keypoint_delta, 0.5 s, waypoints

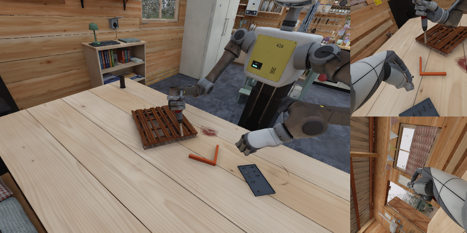R 86 316 575, 59 -46 -66, -80 -25 -54, 0, tips 25 81 121, 25 86 103, 6 46 78, -12 38 72. L 317 447 444, 0 96 28, 99 -4 12, 0, tips 18 -44 123, 20 -55 123, 7 -48 69, -11 -46 61. Base. Camera 605, 5 57 82, 100 -9 0

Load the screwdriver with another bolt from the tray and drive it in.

R516500484484463514476465510t503515488i500494499m500501497r500503497 L501497498451488531445484517t500495498i501506497m500500500r500501500 B500499500
